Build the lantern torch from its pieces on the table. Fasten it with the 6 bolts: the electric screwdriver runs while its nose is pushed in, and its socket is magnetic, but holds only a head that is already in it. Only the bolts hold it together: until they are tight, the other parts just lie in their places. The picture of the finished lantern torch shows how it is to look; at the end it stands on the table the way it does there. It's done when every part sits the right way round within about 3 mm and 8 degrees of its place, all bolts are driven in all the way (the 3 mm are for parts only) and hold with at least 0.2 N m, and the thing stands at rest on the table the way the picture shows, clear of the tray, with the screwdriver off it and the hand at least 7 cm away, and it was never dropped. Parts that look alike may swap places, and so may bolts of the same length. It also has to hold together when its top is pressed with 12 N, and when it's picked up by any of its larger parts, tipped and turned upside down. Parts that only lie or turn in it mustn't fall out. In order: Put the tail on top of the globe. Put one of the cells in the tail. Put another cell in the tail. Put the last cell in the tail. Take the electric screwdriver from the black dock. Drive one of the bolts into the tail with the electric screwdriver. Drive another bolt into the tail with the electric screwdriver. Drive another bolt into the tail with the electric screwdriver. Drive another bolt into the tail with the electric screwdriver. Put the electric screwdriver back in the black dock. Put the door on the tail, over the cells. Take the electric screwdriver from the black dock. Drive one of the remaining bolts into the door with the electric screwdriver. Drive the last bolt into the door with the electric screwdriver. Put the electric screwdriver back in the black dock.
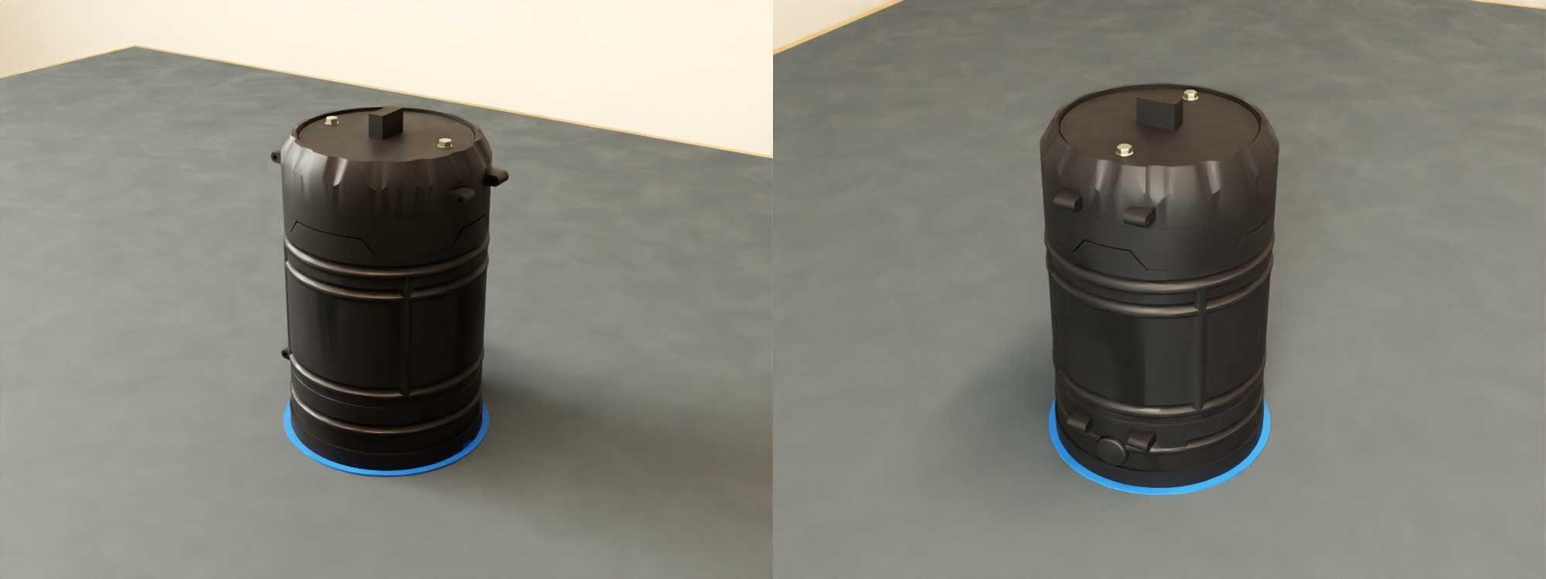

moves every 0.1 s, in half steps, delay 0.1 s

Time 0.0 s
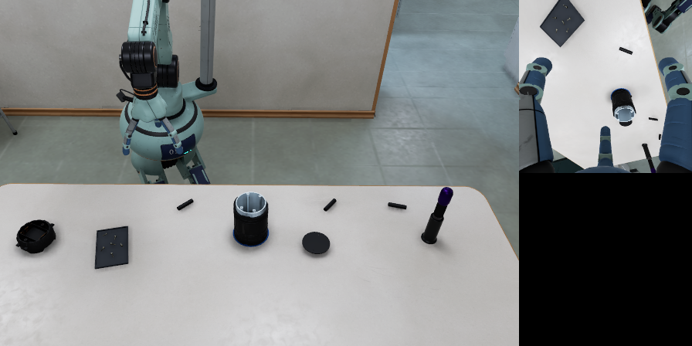C542 R428693499500600500584500554142t500418647i571541647m429541647e423616585

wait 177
R506504500
R512508499500498500500t500502500i498499500m502499500
R526518495500496500500t500504501i495497502m505497502
R542528494500492500500t500512504i485491505m515491505
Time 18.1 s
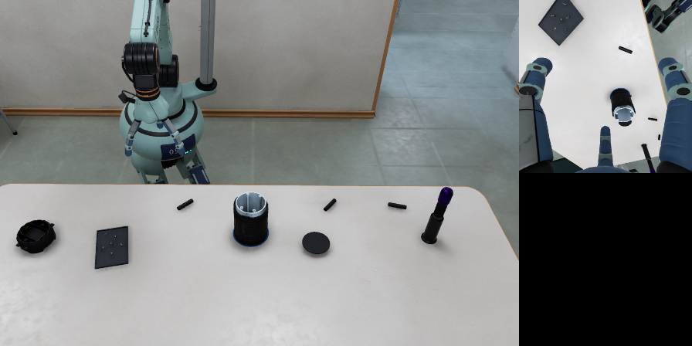C542 R430694499500600500584500555142t500419647i570540647m430540647e423617585

R556540495500488500500t500522504i471483505m529483505
R562550495500488500500t500532504i459476502m541476502
R566556495500488500500t500528501i463479498m537479498
R566556493500488498500t500523497i471484492m529484492
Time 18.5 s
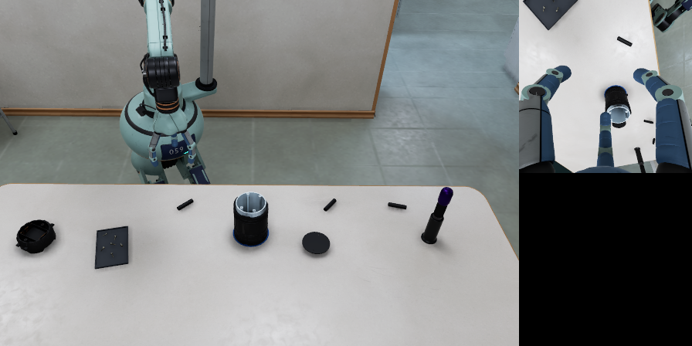C542 R441702498500600500580500560092t500440651i544525652m456525652e426618581

R566558493500486498500t500489495i518510495m482510495
R564558495498488498500t500484496i522513498m478513498
R564558495498488500500i528516499m472516499
R562558493500488500500t500483499i524514499m476514499
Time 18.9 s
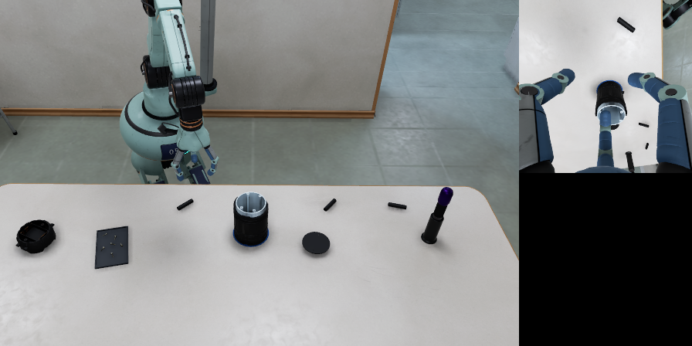C542 R457716497500600500573500569084t500444648i541523648m459523648e431622574

R554552493500488498500t500487499i518510499m482510499
R548546494500488498500i512507499m488507499
R538534496498490498500
R528524495498492498500
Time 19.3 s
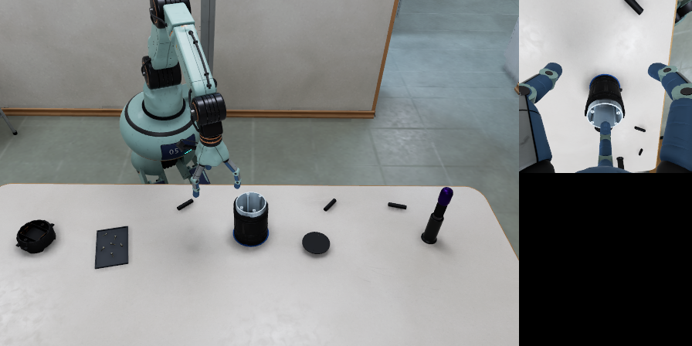C542 R469727495500600501566500575123t500430647i560535647m440535647e437628568

R518514495500494500500
R512510497
R506504498
hold
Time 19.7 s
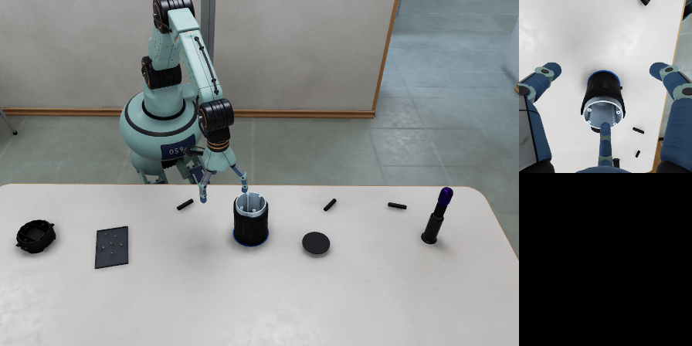C542 R472730494500600500564500577125t500430646i561535646m439535646e439630565

R500500500
hold
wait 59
R492500500
R480498497
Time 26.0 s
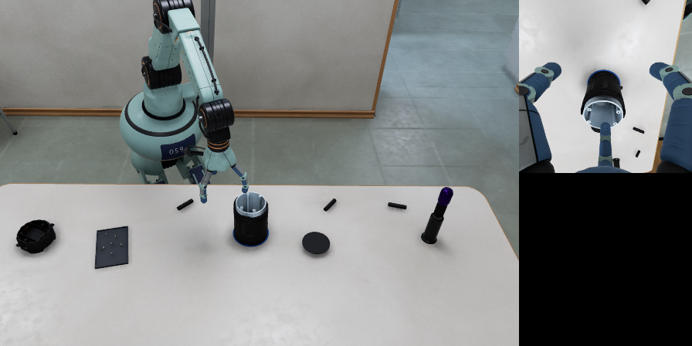C542 R472730494500600500564500577125t500430646i561535646m439535646e439630565

R460496494500502500500
R442496491500506500500
R424498490500512500500
R410500490500516500500t500499500i501501500m499501500
